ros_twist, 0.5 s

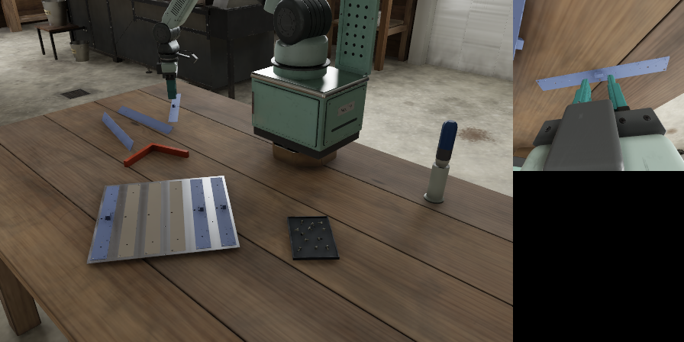R 45 -585 52, 0 0 -100, -64 -77 0, 34. Camera 975 748 609, -63 -61 -48, -70 72 0

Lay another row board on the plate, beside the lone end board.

twist: {linear: {x: -0.002, y: 0.002, z: -0.064}, angular: {x: 0.00, y: 0.00, z: 0.00}}
gripper: {position: 0.034}
